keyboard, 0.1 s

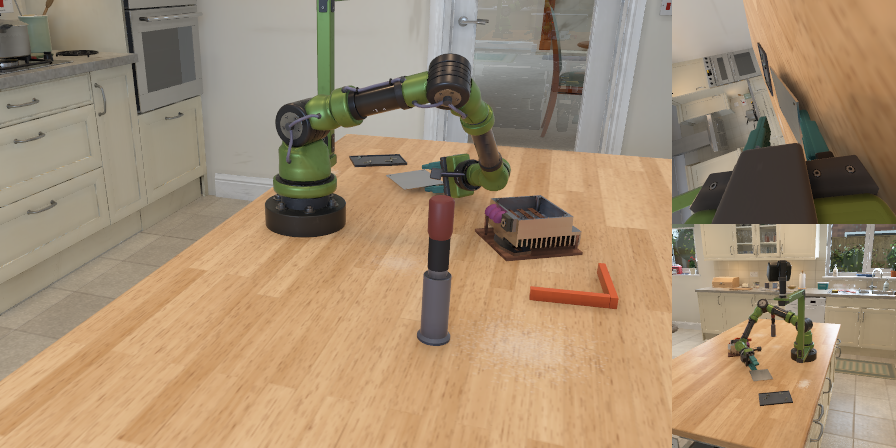R 229 451 1464, -49 29 82, 15 96 -25, 43. Camera 485, 0 36 93, 100 0 0

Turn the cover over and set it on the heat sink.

> a1 w3
